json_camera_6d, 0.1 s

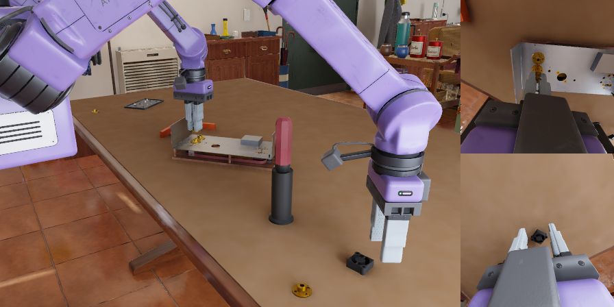R 235 136 625, 2 94 35, -5 35 -93, 46. L -95 -76 1113, 1 94 35, 90 14 -41, 10. Base. Camera 1155, -2 -94 -35
{"right": {"position": [0.235, 0.136, 0.625], "rotation": [0.998, -0.001, -0.055, -0.051, 0.351, -0.935], "gripper": 0.046}, "left": {"position": [-0.095, -0.076, 1.113], "rotation": [0.432, -0.324, 0.842, 0.902, 0.141, -0.409], "gripper": 0.010}, "base": [0.000, 0.000, 0.000]}

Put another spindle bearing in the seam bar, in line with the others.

{"right": {"position": [0.236, 0.136, 0.626], "rotation": [0.998, -0.001, -0.055, -0.051, 0.351, -0.935], "gripper": 0.046}, "left": {"position": [-0.104, -0.060, 1.092], "rotation": [0.340, -0.328, 0.881, 0.940, 0.104, -0.324], "gripper": 0.000}, "base": [0.000, 0.000, 0.000]}
